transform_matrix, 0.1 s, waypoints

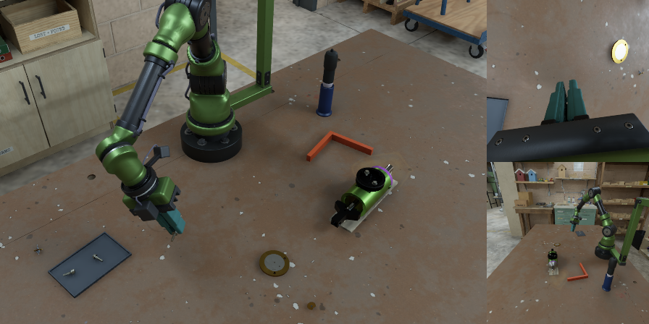R 270 -295 101, 23 33 -92, 73 56 38, 8. Camera 884 -635 871, -58 49 -65, 65 76 0
matrix: -0.642 0.732 0.227 0.270 0.758 0.562 0.331 -0.295 0.115 0.384 -0.916 0.101; gripper: 0.008

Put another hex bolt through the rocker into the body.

matrix: -0.332 0.805 0.492 0.335 0.878 0.073 0.474 -0.208 0.345 0.589 -0.731 0.111; gripper: 0.000
